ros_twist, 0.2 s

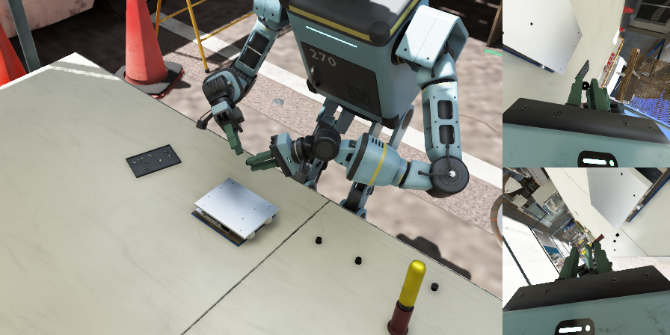R 492 -55 165, 50 82 -29, -50 0 -87, 29. L 499 14 150, 50 -75 -43, 25 -35 90, 15. Base. Camera 1339 746 1136, -56 -49 -67, -66 75 0

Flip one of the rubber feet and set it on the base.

right_twist: {linear: {x: -0.002, y: -0.120, z: 0.005}, angular: {x: 0.00, y: 0.00, z: 0.02}}
right_gripper: {position: 0.028}
left_twist: {linear: {x: 0.016, y: -0.072, z: -0.050}, angular: {x: 1.18, y: -0.77, z: -0.57}}
left_gripper: {position: 0.010}
cmd_vel: {linear: {x: 0.000, y: 0.000}, angular: {z: 0.00}}
